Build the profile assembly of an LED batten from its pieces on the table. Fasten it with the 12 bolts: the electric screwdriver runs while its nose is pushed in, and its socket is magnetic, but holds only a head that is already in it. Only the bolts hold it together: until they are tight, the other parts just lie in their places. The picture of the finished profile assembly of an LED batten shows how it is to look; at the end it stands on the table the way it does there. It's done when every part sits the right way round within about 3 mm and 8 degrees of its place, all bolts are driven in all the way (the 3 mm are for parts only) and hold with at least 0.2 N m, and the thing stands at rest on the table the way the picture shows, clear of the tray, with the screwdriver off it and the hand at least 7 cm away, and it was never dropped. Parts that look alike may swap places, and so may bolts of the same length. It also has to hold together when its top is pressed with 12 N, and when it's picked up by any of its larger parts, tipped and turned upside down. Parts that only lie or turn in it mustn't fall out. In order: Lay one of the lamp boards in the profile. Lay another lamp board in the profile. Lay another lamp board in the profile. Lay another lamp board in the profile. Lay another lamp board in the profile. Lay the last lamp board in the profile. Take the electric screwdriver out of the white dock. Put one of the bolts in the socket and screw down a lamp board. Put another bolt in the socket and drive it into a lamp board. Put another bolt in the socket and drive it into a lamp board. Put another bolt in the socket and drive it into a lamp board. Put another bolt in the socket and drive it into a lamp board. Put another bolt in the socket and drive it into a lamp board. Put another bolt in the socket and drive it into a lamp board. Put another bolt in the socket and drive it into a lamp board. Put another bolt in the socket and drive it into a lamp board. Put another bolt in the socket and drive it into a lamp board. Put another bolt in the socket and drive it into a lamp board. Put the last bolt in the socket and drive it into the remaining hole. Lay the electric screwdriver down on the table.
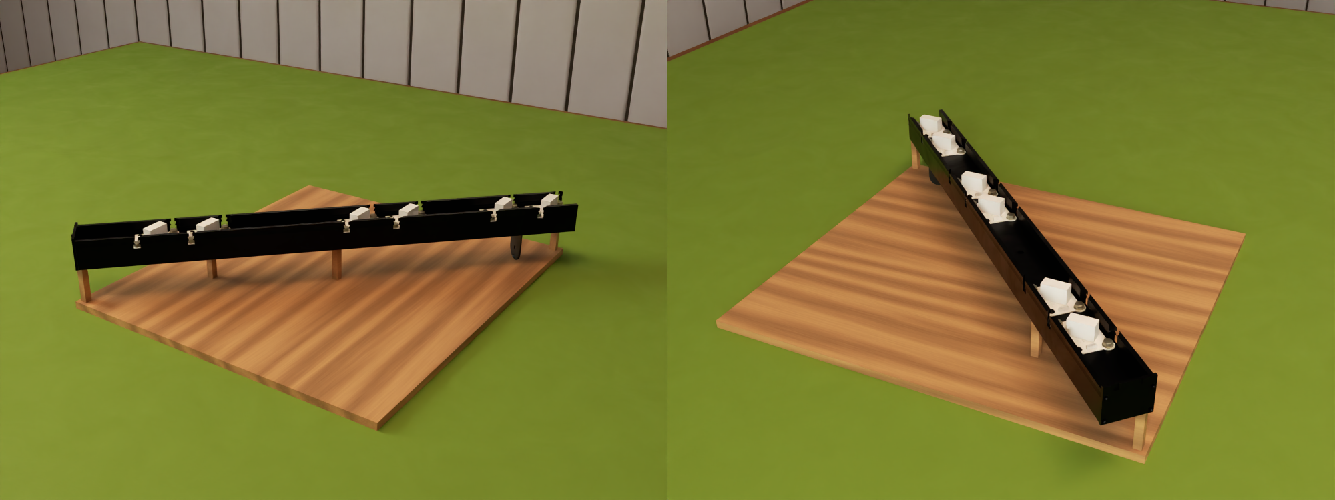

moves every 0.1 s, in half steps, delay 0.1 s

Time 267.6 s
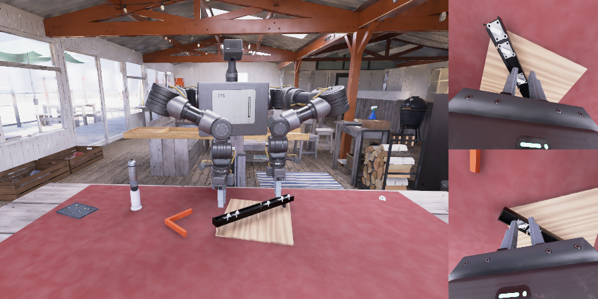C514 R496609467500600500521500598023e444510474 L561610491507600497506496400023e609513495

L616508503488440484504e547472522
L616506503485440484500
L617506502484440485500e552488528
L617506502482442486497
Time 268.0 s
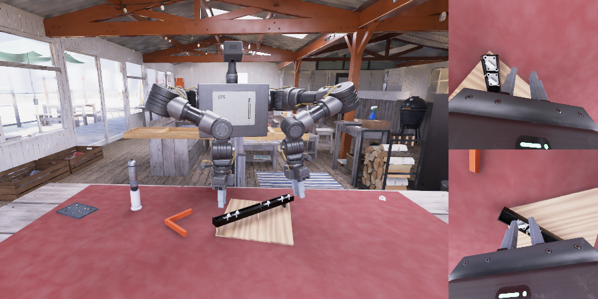C514 R496609467500600500521500598023e443511474 L584612492520598493545485412027e619509500

L616510500479442486500
L616512503479442486500
L616508503478442488500
L616506506475444487500e556504544
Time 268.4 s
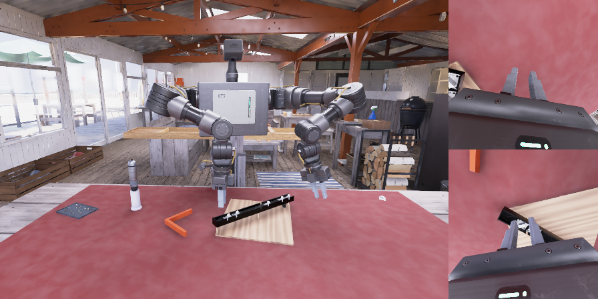C514 R496609467500600500521500598023e444511474 L607614492532594490574469440025e631511508

L616506509472444487500
L615506514471446489500
L612506520469446490504
L612504528467446490500e554510559
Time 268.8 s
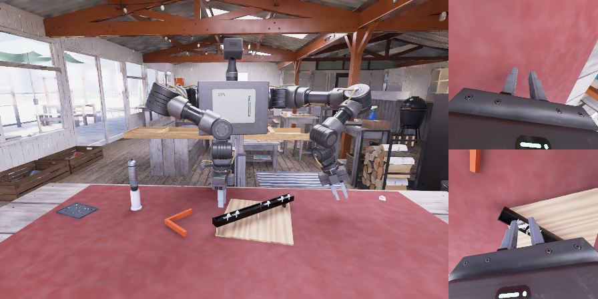C514 R496609467500600500521500598023e444510474 L630615494543589486587455479025e643513518

L610506538465446491500
L605506545464448490500
L604506549462450491505
L601504549461452492497e556530595
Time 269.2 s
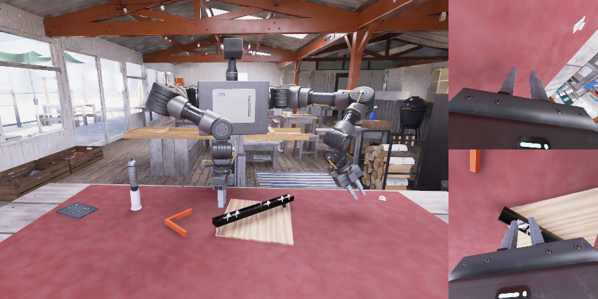C514 R496609467500600500521500598023e444510474 L652616502554582483583450523030e653516532

L604504549459452494500e558540615
L602504548459454494500e552544623
L604504549458456492500e543534628
L604504552455456492500
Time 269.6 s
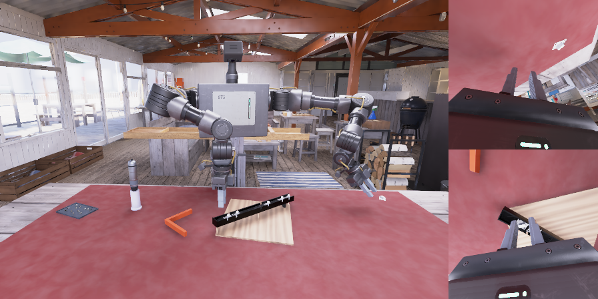C514 R496609467500600500521500598023e443511474 L673618512564575480567459562026e664524556

L604502552454458493500
L602502548452460495500
L604502546451460496500
L594508544453466496505
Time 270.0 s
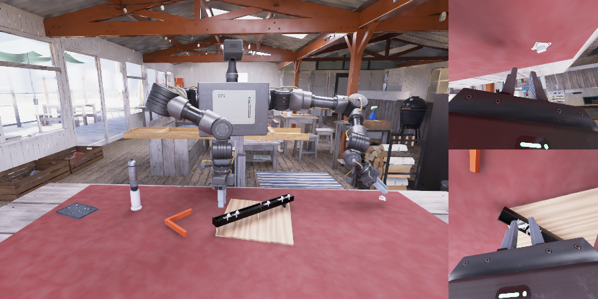C514 R496609467500600500521500598023e444511474 L694618522573565478543481588026e668523577

L579516536459472497500
L551524524470482497500
L524534508486492499497
L504530499496500501500
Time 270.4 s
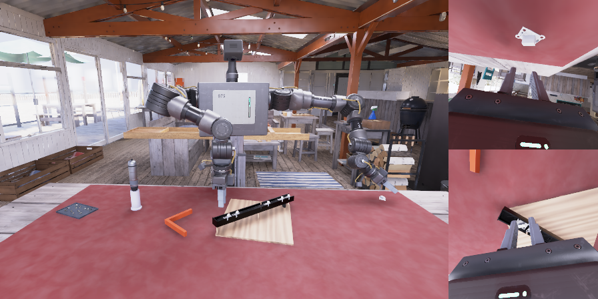C514 R496609467500600500521500598023e444511474 L706623528577559477529500596028e668524581

L497518497
hold
hold
hold
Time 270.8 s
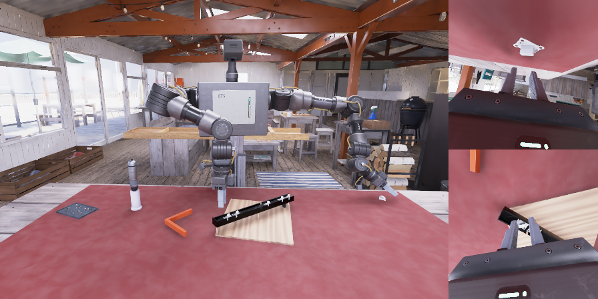C514 R496609467500600500521500598023e444511474 L706625527577559476530500595028e668525579

hold
hold
hold
hold
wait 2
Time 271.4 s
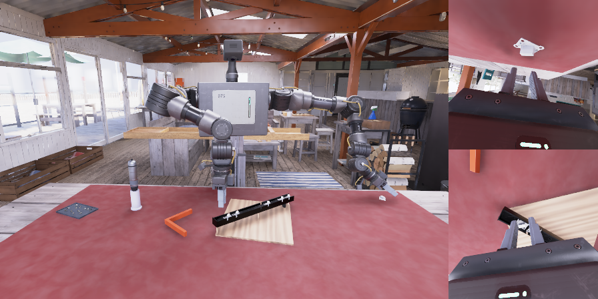C514 R496609467500600500521500598023e444511474 L706625527577559476530500595028e668525579

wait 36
L500500500501502499500
L497498500511508501500
L496498501524516503500
L494498500537526505500
L493498504545536505500
